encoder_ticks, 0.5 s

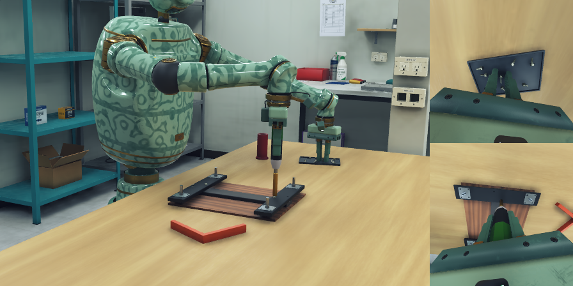R joints 91 35 -77 70 119 -115 52, 606 -263 162, 0 0 -100, 35 -94 0, 30. L joints 72 44 -75 73 101 -95 141, 568 328 17, 0 0 -100, -100 10 0, 16. Torso joints 276. Base. Camera 1163 -1779 502, -43 88 -20, 90 44 2
3079,2451,1168,2848,3400,737,2636,30,2870,2543,1195,2875,3196,963,3653,16,276,0,0,2048

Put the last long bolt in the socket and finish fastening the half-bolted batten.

3080,2451,1167,2849,3401,736,2637,0,2875,2548,1195,2886,3203,954,3662,15,276,0,0,2048
